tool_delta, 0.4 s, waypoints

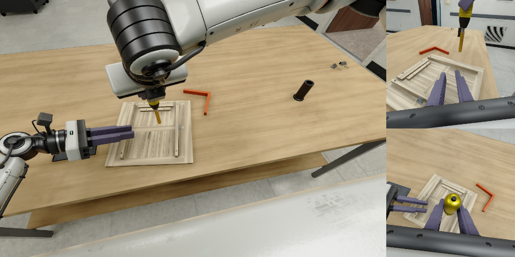R -112 291 321, -23 80 56, 92 1 38, 32. L -215 444 298, 83 36 42, 50 -18 -85, 24. Base. Head -12 55. Camera 540, 0 82 57, 100 0 0

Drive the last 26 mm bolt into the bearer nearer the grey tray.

R483595490492500510468 L492495523514459470500 B500500500
